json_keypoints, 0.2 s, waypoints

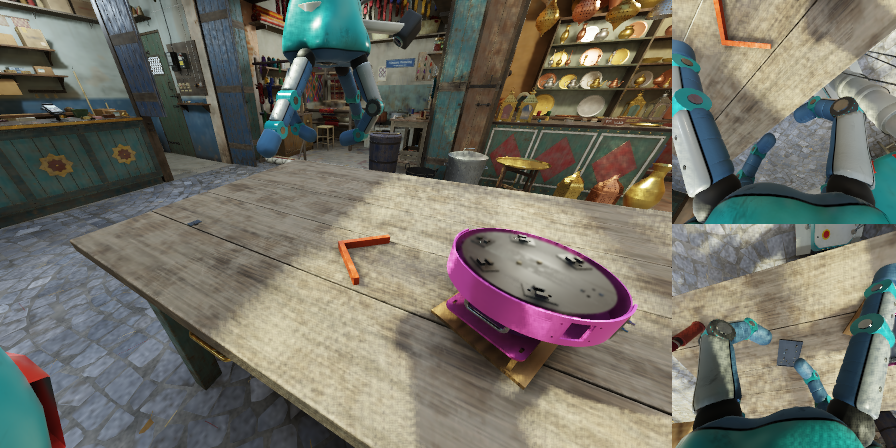R 366 -323 278, 1 -1 -100, 79 61 0, 38, tips 0 -26 111, 97 0 108, 0 26 112, -96 0 108. L 369 214 279, 0 0 -100, 12 -99 0, 31, tips 0 23 111, 96 0 108, 0 -22 111, -96 0 108. Base. Head 35 30. Camera 151 51 326, 71 49 -50, 57 -82 0
{"right": {"points": [365.4, -321.8, 398.1, 343.1, -340.5, 278.2, 389.1, -305.4, 278.1], "thumb": [0.0, -25.6, 111.2], "index": [96.5, 0.0, 108.3], "middle": [0.0, 25.7, 111.6], "ring": [-96.2, 0.0, 108.1]}, "left": {"points": [368.8, 213.7, 398.9, 371.9, 188.3, 278.9, 366.0, 239.5, 278.9], "thumb": [0.0, 22.6, 111.1], "index": [96.1, 0.0, 108.3], "middle": [0.0, -22.3, 110.9], "ring": [-96.5, 0.0, 108.4]}, "base": [0.0, 0.0, 0.000], "head": [0.605, 0.519]}

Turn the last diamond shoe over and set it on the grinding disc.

{"right": {"points": [364.7, -321.9, 398.6, 341.9, -340.6, 278.7, 388.2, -305.3, 278.5], "thumb": [0.0, -25.8, 111.7], "index": [95.9, 0.0, 108.7], "middle": [0.0, 25.4, 111.4], "ring": [-95.9, 0.0, 108.5]}, "left": {"points": [366.9, 213.9, 399.2, 371.0, 188.1, 279.2, 365.0, 239.6, 279.2], "thumb": [0.0, 22.5, 111.0], "index": [96.2, 0.0, 108.2], "middle": [0.0, -21.8, 111.0], "ring": [-96.5, 0.0, 108.5]}, "base": [24.7, 0.0, 0.000], "head": [0.603, 0.519]}
